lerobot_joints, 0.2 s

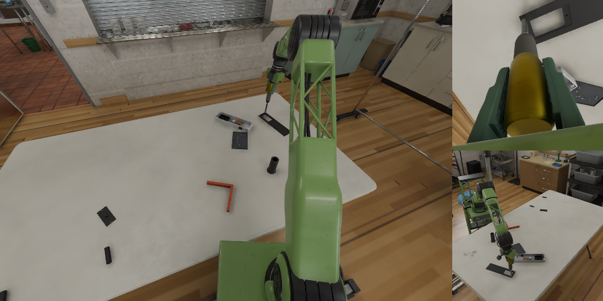R joints 4 53 64 7 68 51, 1049 -46 177, -7 13 -99, -86 -51 -1, 34. Torso joints 587. Base. Head 2 48. Camera 19 197 747, 67 2 -74, 3 -100 0
{"j1.pos": 4.4, "j2.pos": 52.9, "j3.pos": 64.4, "j4.pos": 7.3, "j5.pos": 67.7, "j6.pos": 51.3, "grip.pos": 33, "t1.pos": 586.9, "forward.pos": 0.0, "left.pos": 0.0, "turn_left.pos": 0.0, "pan.pos": 1.9, "tilt.pos": 47.9}

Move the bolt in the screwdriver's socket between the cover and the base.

{"j1.pos": 4.4, "j2.pos": 53.0, "j3.pos": 64.5, "j4.pos": 7.2, "j5.pos": 67.6, "j6.pos": 51.3, "grip.pos": 0, "t1.pos": 587.0, "forward.pos": 0.0, "left.pos": 0.0, "turn_left.pos": 0.0, "pan.pos": 2.0, "tilt.pos": 47.9}
